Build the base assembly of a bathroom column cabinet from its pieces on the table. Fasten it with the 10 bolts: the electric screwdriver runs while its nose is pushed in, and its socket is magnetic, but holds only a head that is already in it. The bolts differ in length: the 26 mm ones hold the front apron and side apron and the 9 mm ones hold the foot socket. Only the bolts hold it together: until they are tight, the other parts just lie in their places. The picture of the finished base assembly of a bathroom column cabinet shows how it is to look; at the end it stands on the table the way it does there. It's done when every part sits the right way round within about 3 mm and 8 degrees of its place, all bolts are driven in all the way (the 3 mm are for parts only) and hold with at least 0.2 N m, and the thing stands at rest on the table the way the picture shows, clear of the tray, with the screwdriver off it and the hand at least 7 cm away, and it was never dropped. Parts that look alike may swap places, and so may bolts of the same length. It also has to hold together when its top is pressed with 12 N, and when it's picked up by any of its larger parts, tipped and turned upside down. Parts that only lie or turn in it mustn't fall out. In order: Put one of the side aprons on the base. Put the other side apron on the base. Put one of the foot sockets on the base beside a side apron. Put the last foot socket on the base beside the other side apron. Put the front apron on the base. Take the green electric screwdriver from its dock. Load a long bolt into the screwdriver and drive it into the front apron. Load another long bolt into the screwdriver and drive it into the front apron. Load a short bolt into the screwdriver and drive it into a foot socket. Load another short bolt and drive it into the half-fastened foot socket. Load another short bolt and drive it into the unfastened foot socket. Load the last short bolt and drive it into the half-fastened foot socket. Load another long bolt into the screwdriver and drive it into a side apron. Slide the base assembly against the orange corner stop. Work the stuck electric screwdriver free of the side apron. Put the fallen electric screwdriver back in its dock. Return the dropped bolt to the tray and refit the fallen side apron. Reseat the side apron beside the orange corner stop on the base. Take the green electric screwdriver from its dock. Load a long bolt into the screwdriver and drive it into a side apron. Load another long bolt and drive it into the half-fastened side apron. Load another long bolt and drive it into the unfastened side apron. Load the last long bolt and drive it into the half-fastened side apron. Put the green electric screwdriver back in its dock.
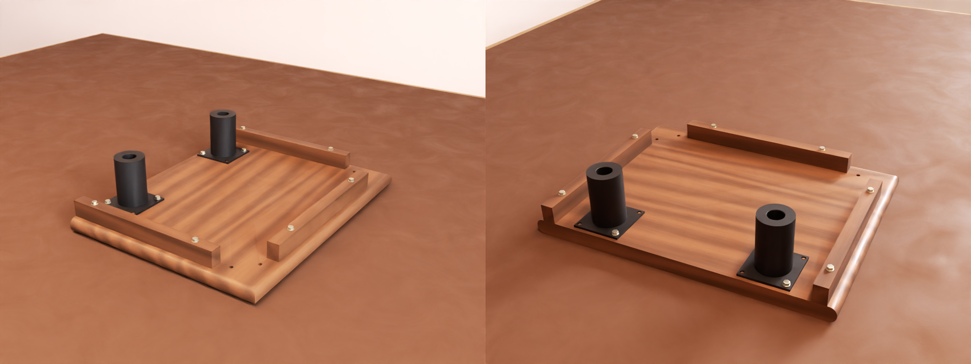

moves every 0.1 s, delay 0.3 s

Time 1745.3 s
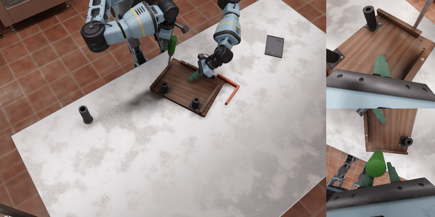C561 R507751472500600501475501403036e437706443 L537794453431569479495525597000e586738538

hold
hold
hold
hold
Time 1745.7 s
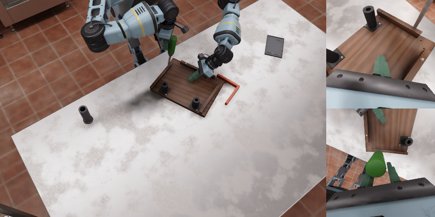C561 R507751472500600501475501403036e437706443 L537794453431569479495525597000e586738538

hold
hold
hold
hold
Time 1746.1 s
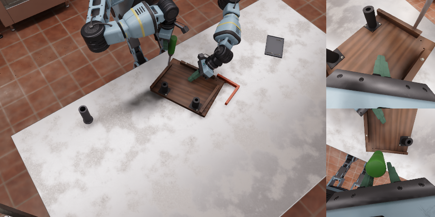C561 R507751472500600501475501403036e437706443 L537794453431569479495525597000e586738538

hold
hold
hold
hold
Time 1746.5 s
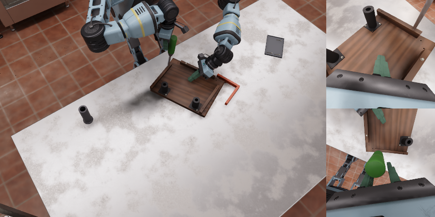C561 R507751472500600501475501403036e437706443 L537794453431569479495525597000e586738538

hold
hold
hold
hold
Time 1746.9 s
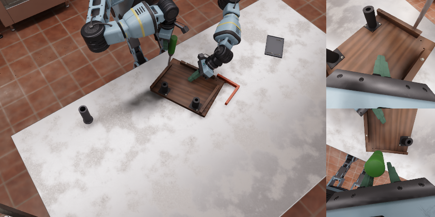C561 R507751472500600501475501403036e437706443 L537794453431569479495525597000e586738538

hold
hold
hold
hold
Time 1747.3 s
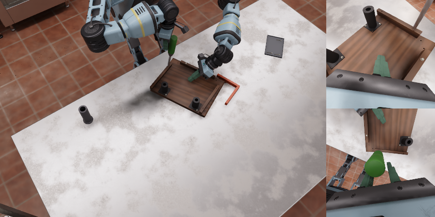C561 R507751472500600501475501403036e437706443 L537794453431569479495525597000e586738538

hold
hold
hold
hold
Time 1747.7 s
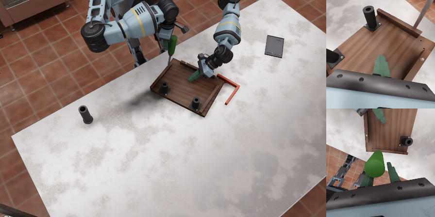C561 R507751472500600501475501403036e437706443 L537794453431569479495525597000e586738538

hold
hold
hold
hold
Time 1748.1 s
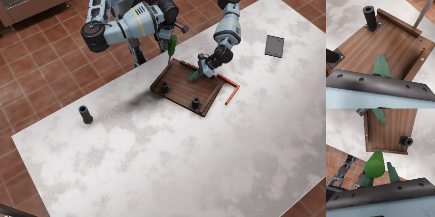C561 R507751472500600501475501403036e437706443 L537794453431569479495525597000e586738538

hold
hold
hold
hold
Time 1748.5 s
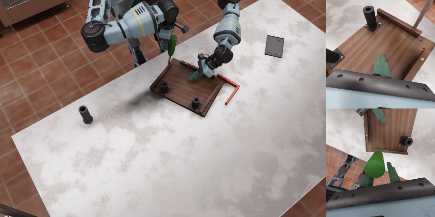C561 R507751472500600501475501403036e437706443 L537794453431569479495525597000e586738538

hold
hold
hold
hold
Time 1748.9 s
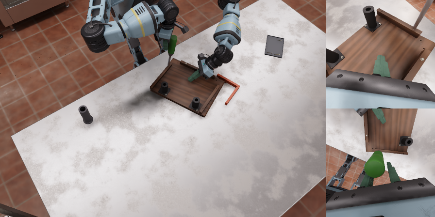C561 R507751472500600501475501403036e437706443 L537794453431569479495525597000e586738538

hold
hold
hold
hold
